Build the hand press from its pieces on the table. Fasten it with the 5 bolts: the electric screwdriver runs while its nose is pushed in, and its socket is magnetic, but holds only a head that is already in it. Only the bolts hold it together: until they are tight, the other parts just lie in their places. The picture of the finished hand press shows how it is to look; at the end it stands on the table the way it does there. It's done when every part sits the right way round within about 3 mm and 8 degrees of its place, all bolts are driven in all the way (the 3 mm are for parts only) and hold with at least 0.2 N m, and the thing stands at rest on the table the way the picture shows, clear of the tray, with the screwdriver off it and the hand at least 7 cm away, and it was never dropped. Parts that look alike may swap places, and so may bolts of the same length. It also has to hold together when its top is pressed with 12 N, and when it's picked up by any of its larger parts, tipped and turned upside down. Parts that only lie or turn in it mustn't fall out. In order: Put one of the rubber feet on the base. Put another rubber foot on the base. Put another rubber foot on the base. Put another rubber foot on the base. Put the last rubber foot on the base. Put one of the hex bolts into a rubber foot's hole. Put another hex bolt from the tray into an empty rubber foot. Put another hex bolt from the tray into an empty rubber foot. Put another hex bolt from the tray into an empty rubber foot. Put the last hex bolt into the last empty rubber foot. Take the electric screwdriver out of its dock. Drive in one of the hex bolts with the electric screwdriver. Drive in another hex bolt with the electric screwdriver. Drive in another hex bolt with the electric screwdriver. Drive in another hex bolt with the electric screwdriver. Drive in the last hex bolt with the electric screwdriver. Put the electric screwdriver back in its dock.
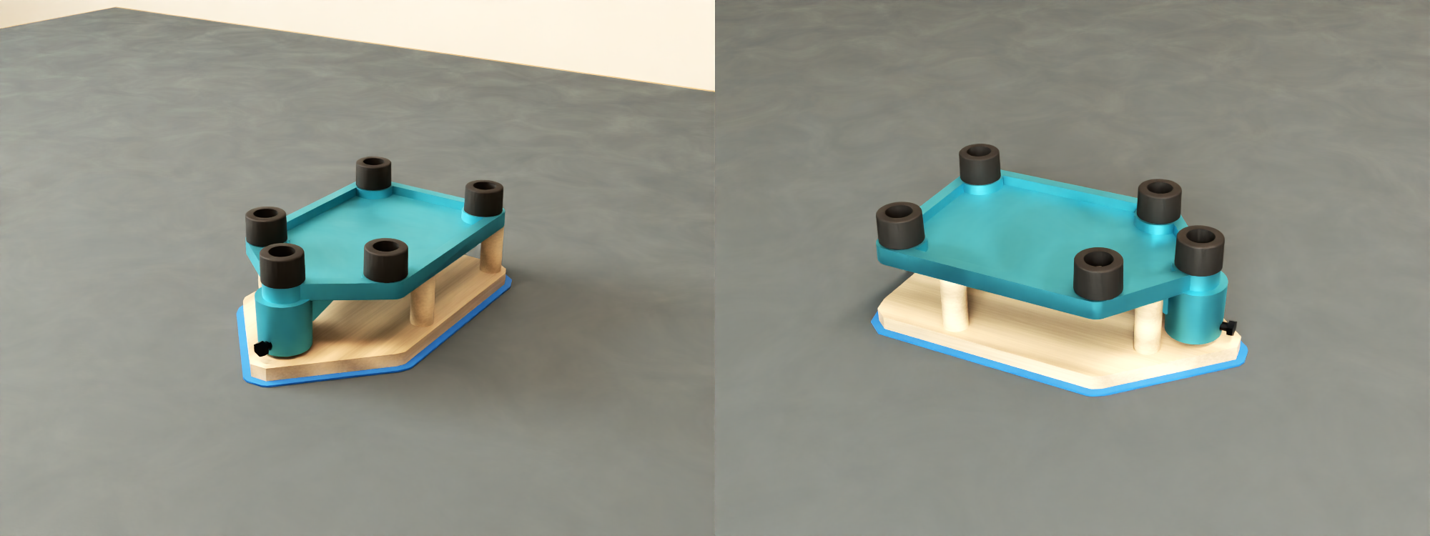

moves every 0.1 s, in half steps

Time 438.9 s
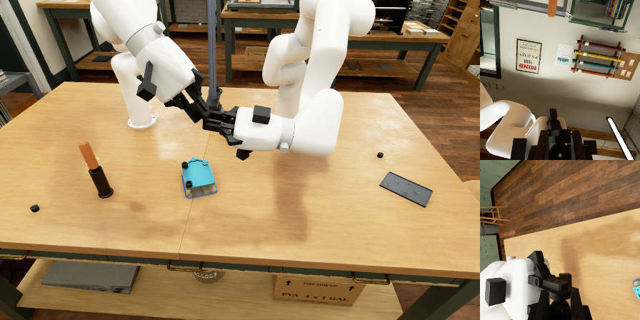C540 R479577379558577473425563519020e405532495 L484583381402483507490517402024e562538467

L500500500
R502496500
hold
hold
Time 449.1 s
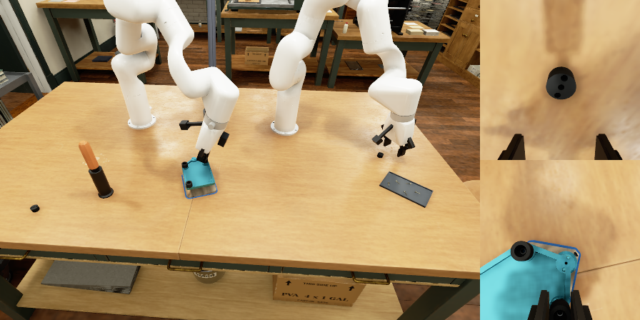C540 R469651432467594510528500596020e422540491 L656662459523597508467500594064e578533490

R500510500
R500508500
hold
R500510502
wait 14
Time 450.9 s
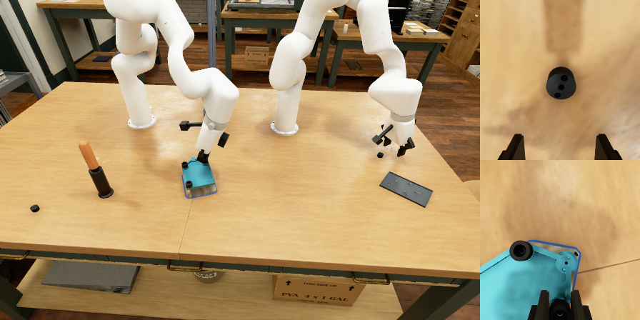C540 R469651432468594509529500596020e423540491 L656662459523597508467500594064e578533490

hold
hold
R498508502
hold
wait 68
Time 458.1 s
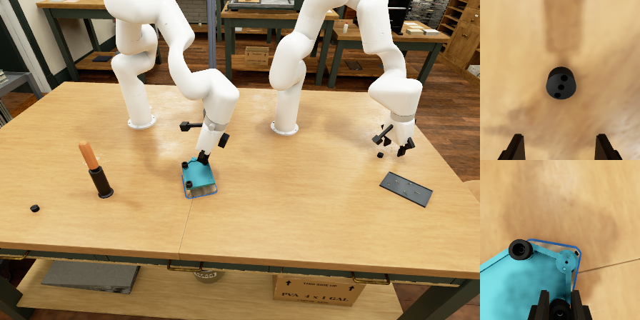C540 R469652432468594509528500596020e423541491 L656662459523597508467500594064e578533490

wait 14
R498504502502498500514 L500500500500500500472
R498504502502498500513 L496500499499500504500
L490498497497500510500
L483492493493500521500
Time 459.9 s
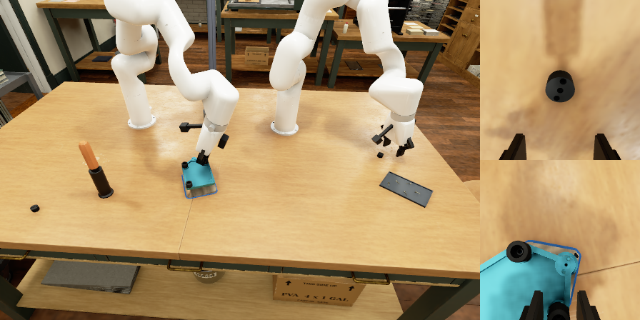C540 R469653432467594510528499596034e423541491 L655662458520598507467500594058e578533490

L473490492489500535500
R500494500 L467492491482500552500
R500488500 L461496488476500565500
R500476500 L464498487473500573500
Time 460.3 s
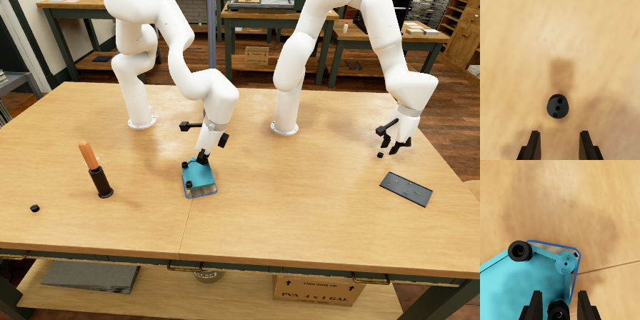C540 R469651432467594510528500596033e423540491 L649660457487599496467499594036e581534493

R500464500 L464502483473500571500
R500452500 L473504490477500563500
R500446500 L477508493482500552500
R500446498 L484508496489500535500
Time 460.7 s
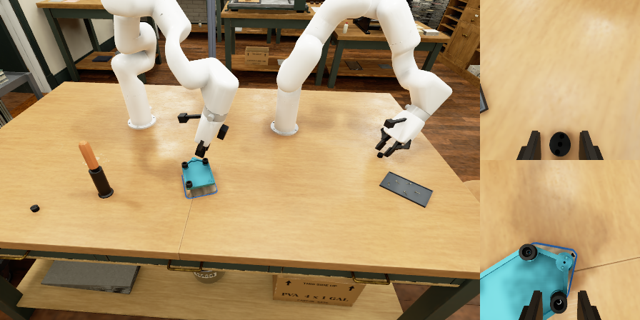C540 R469642432468594510528500596033e419538493 L643661454447582481467500594036e597542493

R500452500 L488510496493500519464
R500464500 L496506499497500510500
R500474500
R500486500
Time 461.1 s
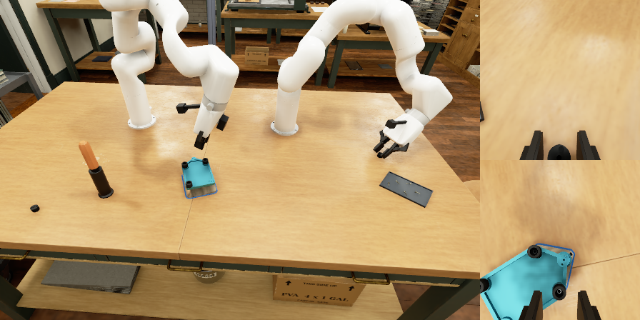C540 R469634432468594510528500596033e417536495 L641662454439576479467500595027e601546493

hold
hold
hold
hold
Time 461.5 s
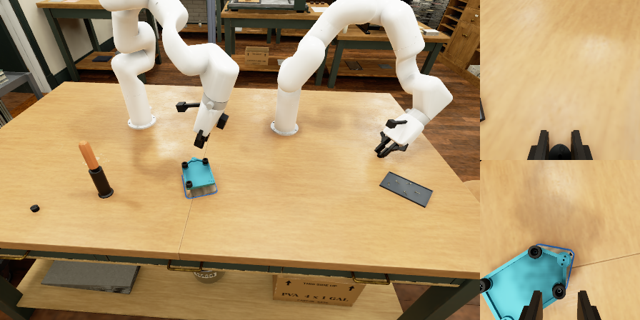C540 R469634432468594510528500596033e417536495 L641662454439576479467500595020e601546493

hold
hold
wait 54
R500498498500500500505 L498498500502498500500
R501490496498498502500 L496490497504496503500
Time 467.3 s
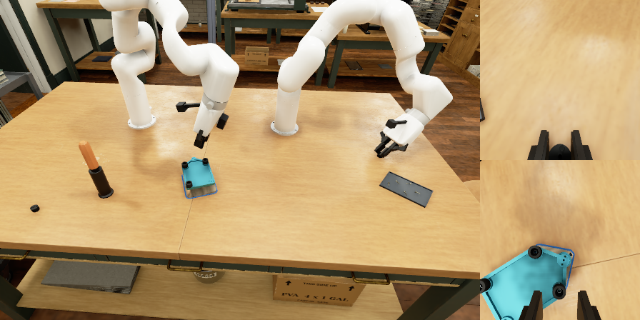C540 R469634432468594510528499596033e417536495 L641662454439576479467500594020e601546493

R497478490498492502500 L491476493507492505500
R497462481495484503500 L484458486515484510500
R495446467493474505500 L471446478523476520500
R494432459489464508500 L456438469536466530500
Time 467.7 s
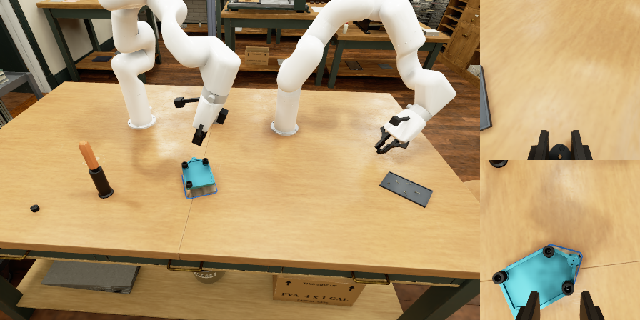C540 R468628429465594505520502598038e416536495 L638656452437575479459491591020e597543492

R491422448485456508500 L445434462547458535500
R492420442481452505500 L438438456555456538500
R491418436477448503500 L432442454561454539500
R495418437478446501500 L428448455565458540500
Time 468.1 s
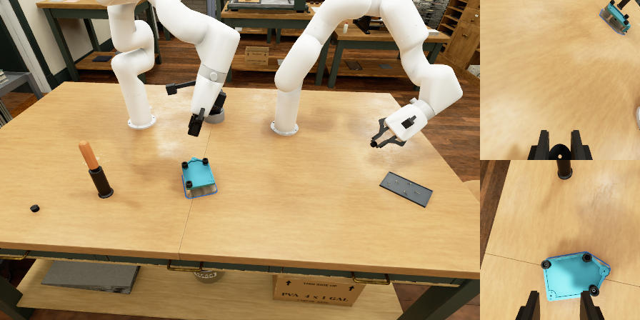C540 R467612418464591483488514598038e411533499 L627643444426565483442451565020e593541489

R495418437476444497500 L428448453567460538500
R497418435477444489500 L424452454571464539500
R497420435478442483500 L422452454573468537500
R498424433481440479500 L420454454576470535500
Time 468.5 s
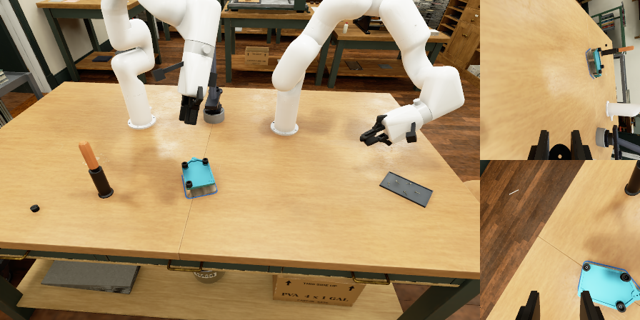C540 R466593403483588455449532580038e400529505 L609632433413548490451413508020e591541484

R500422433483436475500 L418456452576474531500
R501428436490438470500 L418460454575478529500
R504428434495438467500 L416460453575482529500
R507440438501442468500 L421464458569486524500
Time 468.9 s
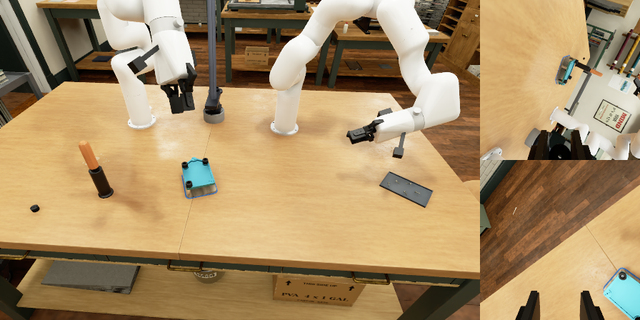C540 R467578390522583449427549548038e393528508 L592623423406533497473416453020e587541479

R513450441504444470500 L421464458568488522500
R519460450508448473500 L413464457568490522500
R524472461509456477500 L411464459566492522500
R524488475509468483500 L407462458566496520500
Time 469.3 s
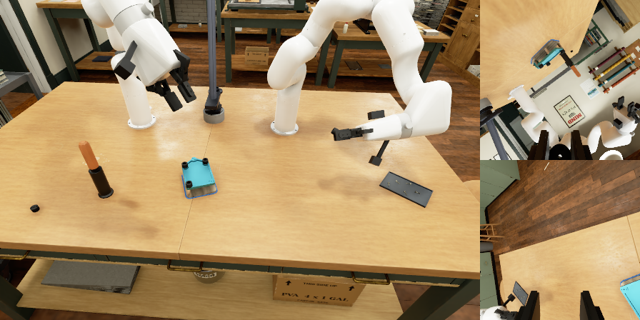C540 R470570380549579464424559526038e399530499 L577616416402520502487441421020e584540475

R516500486505482491500 L407462458562498517500
R511502494 L405464458558498517500
R506502499500498498500 L401466459554500516500
L403466459548500515500
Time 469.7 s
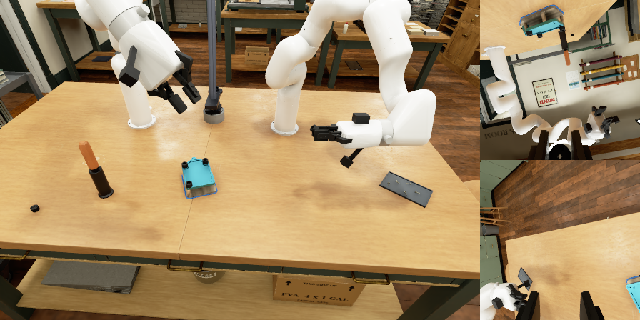C540 R473569378557577473424563519038e402532494 L557609407400505506493479403020e579540472

L403466459542500514500
R500500500 L403468461536500513500
L404466464529502512500
L402466465523500511500
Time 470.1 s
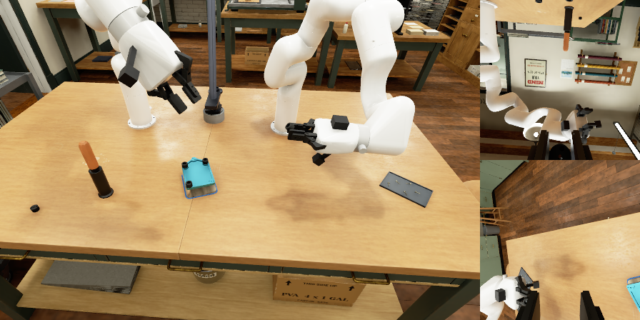C540 R473569378558577473425563519038e402532495 L535601398401492508491509401020e574539470

L400468465515500510500
L398466467509500509500
L398466467505500509500
L402468467
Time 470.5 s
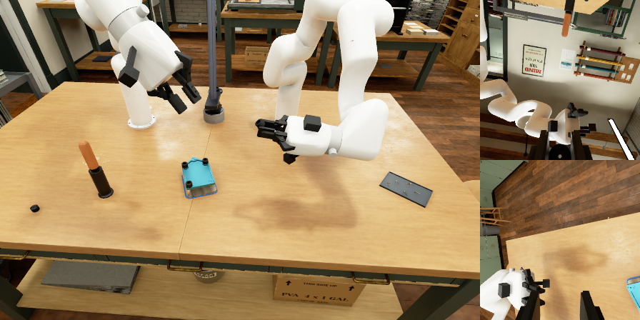C540 R473569378558577473425563519038e402532495 L514594391402485508489517402020e568539468

L404468468499496504500
L404466468
L411468471500498500500
L423470477
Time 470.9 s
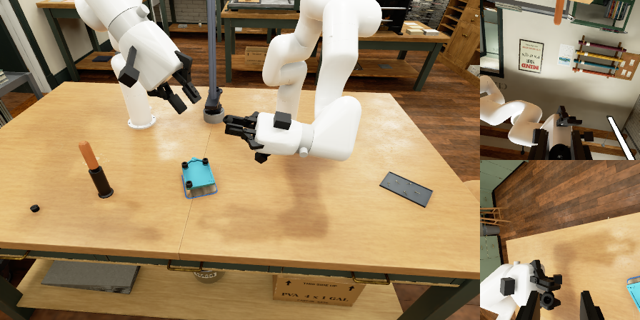C540 R473569378558577473425563519038e402532495 L494587384402483508489517402020e563538467

L438474483
L460482486
L475486492
L490494497
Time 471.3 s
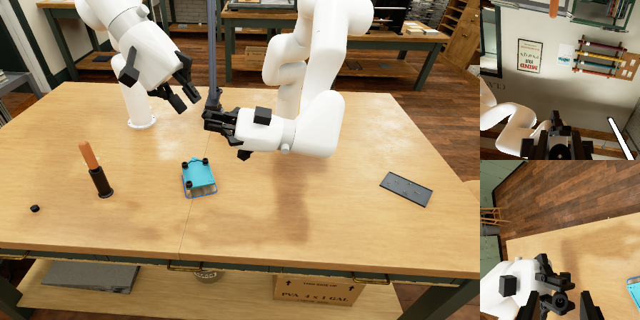C540 R473569378558577473425563519038e402532495 L484583382402483507490517402020e560538466

hold
hold
hold
L500500500
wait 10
R502502500500500500496
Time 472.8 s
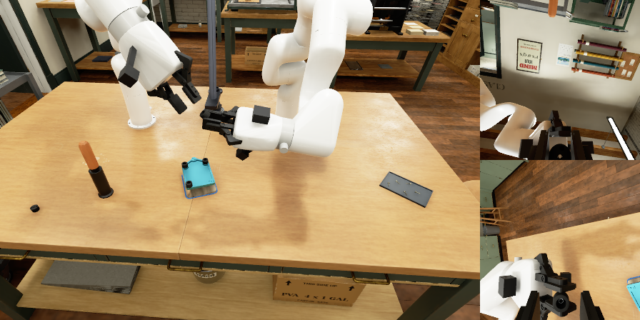C540 R473569378558577473425563519038e402532495 L484583381402483507490517402020e560538467

R506508501
R512516504
R519524507
R521526507
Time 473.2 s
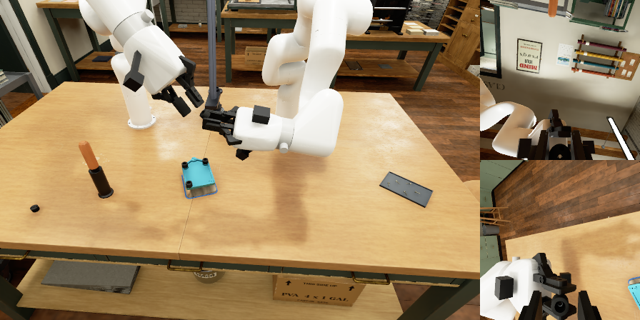C540 R475572378558577473425563519034e402532495 L484583381402483507490517402020e560538467

R521526505
R516520502
R510512501
R504504501
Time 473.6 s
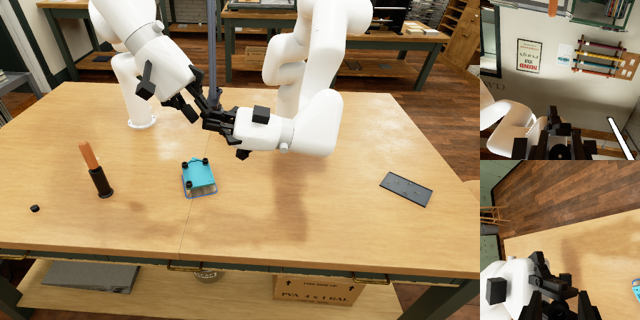C540 R478576379558577473425563519034e403532494 L484583381402483507490517402020e560538467

hold
R502500498500500500466
hold
R500500500
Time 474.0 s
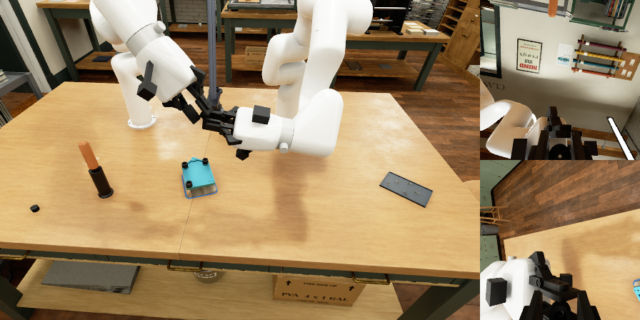C540 R479576379558577473425563519029e404532494 L484583381402483507490517402020e560538467

hold
hold
hold
hold
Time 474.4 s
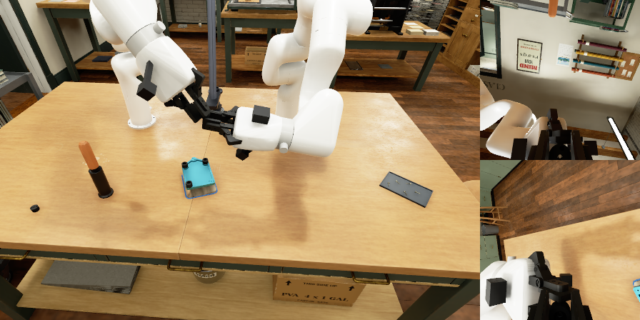C540 R479576379558577473425563519020e403532494 L484583382402483507490517402020e560538467

hold
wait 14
L500500500500500500520
hold
hold
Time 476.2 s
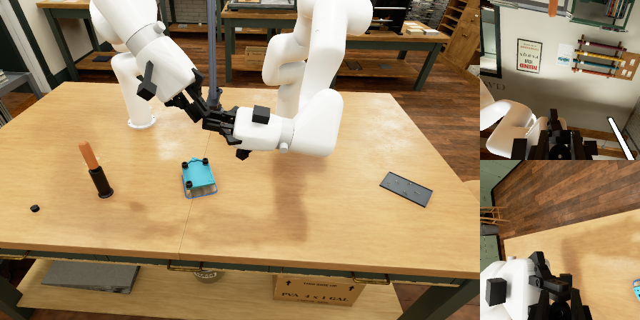C540 R479576379558577473425563519020e403532494 L484583382402483507490517402023e560538467

hold
L500500500
hold
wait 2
L502502500
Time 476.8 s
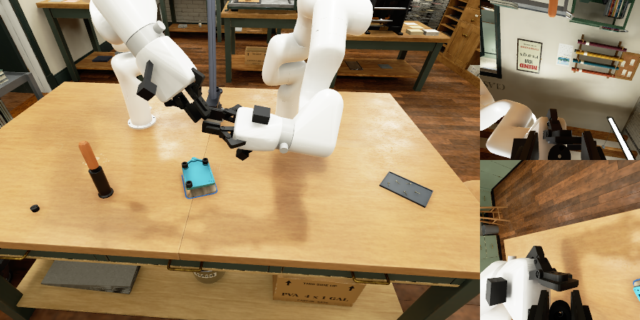C540 R479576379558577473425563519020e403532494 L484583381402483507490517402040e560538467

L508506499496498499500
R498500500 L516514500490496499500
R495500503498502502500 L526520500477494495500
R490504511495504507500 L532524501463494489500
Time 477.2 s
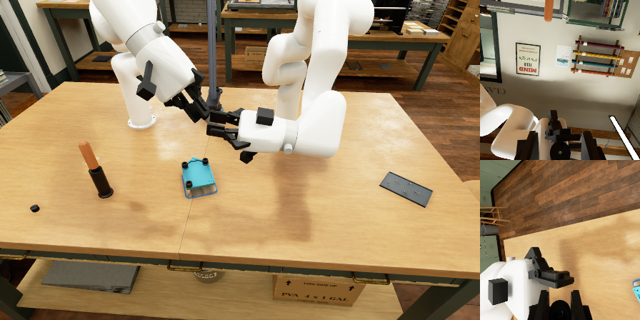C540 R479576379558577473425563519020e403532495 L486585382401484506492512401040e560538467

R489514523490506515500 L541522498446492484500
R489530533487508522500 L543522498434490480500
R494548544484510528500 L539514498427492477500
R498560552485510534500 L535506499423496477500
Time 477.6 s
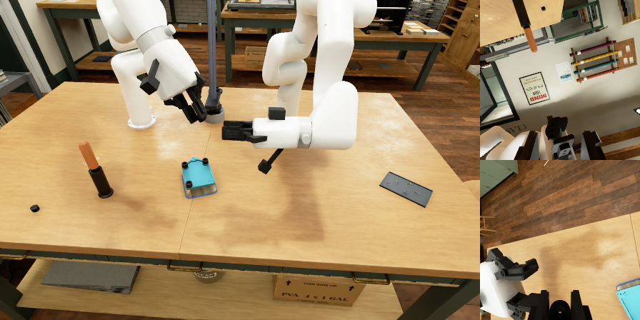C540 R476582386544581462417553518020e399529501 L495589381400501503497465406040e560535471

R504572557489510535500 L533502497423500475500
R505580559493510535500 L531502496423502473500
R508584558497508534500 L527496496425506473500
R510582556501506533500 L527496498423510473500
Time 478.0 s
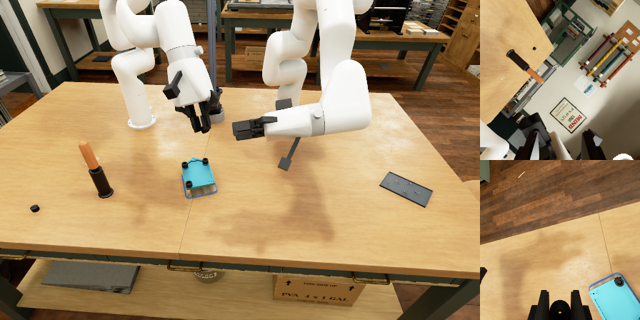C540 R477596396524586455409536521020e398529505 L501590381402517499488426434040e559532478

R509584552504506529500 L525494498425514471500
R509584548506506525500 L523494497426518469500
R511588548511506524500 L523494495428522469500
R511588546511504520500e546512491 L523492497428526467500
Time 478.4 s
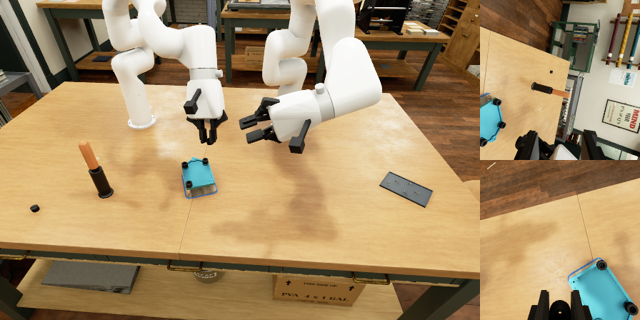C540 R479616408502591459404514526020e404530503 L507588380408538495462408491040e557530484

R510584540510504516500 L523490497432528468500
R507582533510504514500 L523488495432532466500
R506578527509502509500 L523492497436536466500
R507570523507500505500 L521486497436540464500
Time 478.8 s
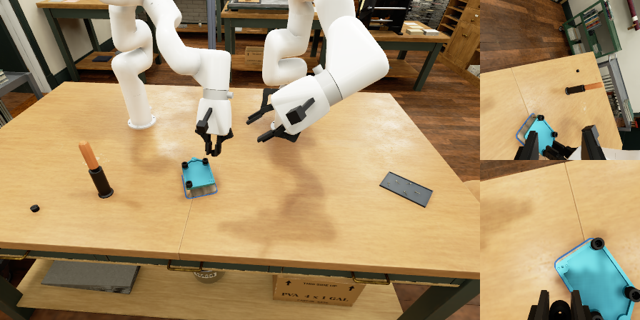C540 R481633415492593465404502529020e413533501 L512586379417556491447427543040e555529488

R502554512504500503500 L521486497440542465500
R503538507502500502500 L521488495442544465500
R503524505502500500500 L523486495445548464500
R502514502 L519484497449552464500
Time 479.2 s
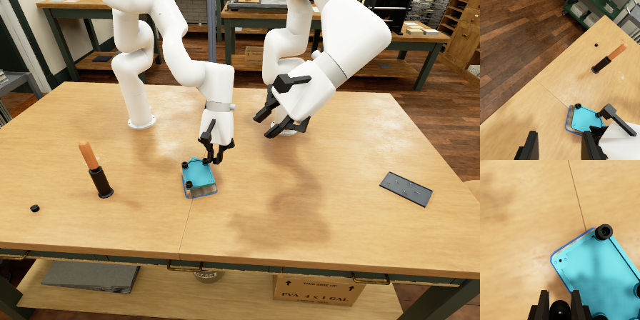C540 R481641417490594467404500529020e417535499 L516584378428569489451462579040e554528491

L517486496458548468500
L514490498470540473500
L508494499479528481500
L504496499486518488500
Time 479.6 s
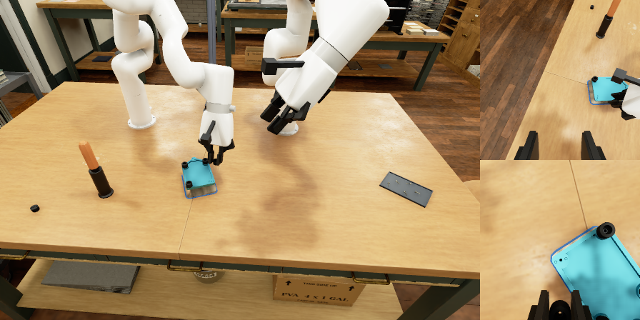C540 R481643417491594468404500529020e418535499 L519581378441580489476495597040e553528491

hold
hold
hold
hold
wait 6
